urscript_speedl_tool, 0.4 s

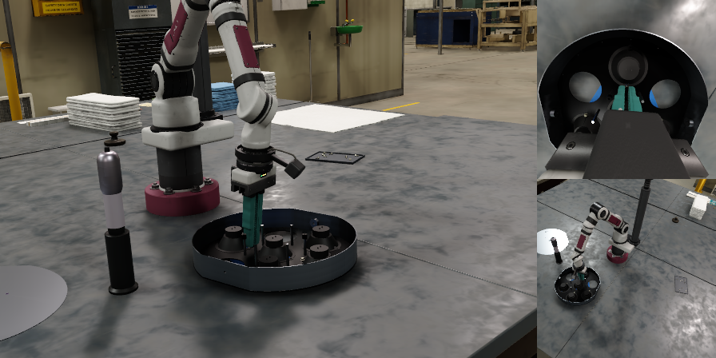R -50 405 1053, -9 99 7, 59 0 80, 6. Camera 435, -1 27 96, 100 5 0

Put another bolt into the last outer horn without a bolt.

speedl(in_tool([-0.001, 0.000, 0.011, 0.00, 0.00, 0.00]), a=5)
rq_move(244)
